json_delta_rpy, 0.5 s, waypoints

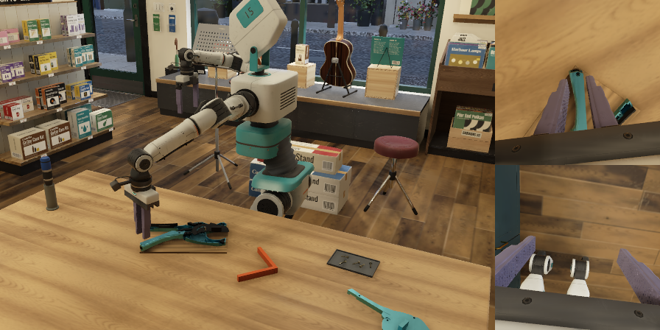R 486 -65 243, 0 0 -100, -1 -100 0, 128. L 112 788 75, 6 -2 -100, 95 -32 7, 27. Base. Camera -799 1865 868, 41 -83 -37, -89 -45 1

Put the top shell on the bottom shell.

{"right": {"position": {"x": -0.7, "y": 0.3, "z": 0.7}, "rotation": {"roll": 0.0, "pitch": -0.1, "yaw": 0.0}}, "left": {"position": {"x": -0.3, "y": 0.0, "z": -0.1}, "rotation": {"roll": 0.0, "pitch": -0.1, "yaw": 0.0}}, "base": {"forward": -47.3, "left": 0.0, "turn_left": 0.1}}
